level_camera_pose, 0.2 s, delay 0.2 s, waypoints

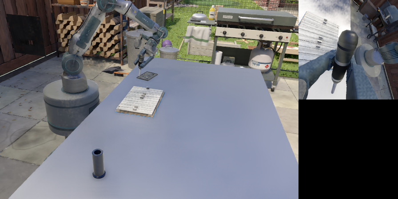R -58 489 1440, -56 64 -53, -82 -37 43, 27. Base. Camera 668, 2 45 89, 100 -4 0
R485622610444564447418463543027 B500500500

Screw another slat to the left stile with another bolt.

R477619590443556441419472552000
